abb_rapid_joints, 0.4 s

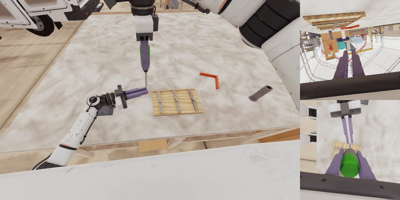R joints 101 10 -82 70 -83 103 -27, 506 -25 297, 0 0 -100, 100 -1 0, 37. L joints 16 18 -23 86 -76 54 -82, 503 -18 123, 27 -96 -8, 96 27 0, 11. Torso joints 358. Base. Camera 142 -8 556, 56 -6 -82, -11 -99 0
T_ROB_R: MoveAbsJ [101.1,9.7,-81.6,70.1,-82.8,103.3,-27.1], vmax, fine, tool0;
T_ROB_R: g_MoveTo 37.3;
T_ROB_L: MoveAbsJ [16.1,18.0,-23.5,85.7,-76.1,54.3,-81.6], vmax, fine, tool0;
T_ROB_L: g_MoveTo 10.7;
Set_torso [358.1];
Set_base [0.0,0.0,0.0];

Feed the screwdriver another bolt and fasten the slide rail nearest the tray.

T_ROB_R: MoveAbsJ [101.1,9.7,-81.5,70.1,-82.7,103.4,-27.1], vmax, fine, tool0;
T_ROB_R: g_MoveTo 27.2;
T_ROB_L: MoveAbsJ [16.1,17.9,-23.5,85.6,-76.1,54.4,-81.8], vmax, fine, tool0;
T_ROB_L: g_MoveTo 7.6;
Set_base [-0.2,0.0,0.0];
